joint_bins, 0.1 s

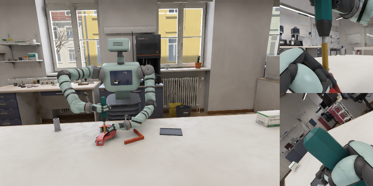R joints 91 53 -110 80 26 58 124, 532 -51 218, -50 87 -3, 86 49 -13, 0, tips 12 43 99, 17 32 101, 4 32 98. L joints 36 5 -22 66 110 -44 -30, 535 -85 51, -8 -86 -50, -79 36 -50, 0, tips 17 -37 68, 16 -33 101, 5 -37 62. Torso joints 224. Base. Camera 1517 77 515, -97 5 -22, 6 100 -3

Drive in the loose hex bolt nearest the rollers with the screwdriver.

127 126 128 126 128 129 128 0 128 128 128 128 128 128 128 128 128 128 128 128 128 128 128 128 0 128 128 128 128 128 128 128 128 128 128 128 128 128
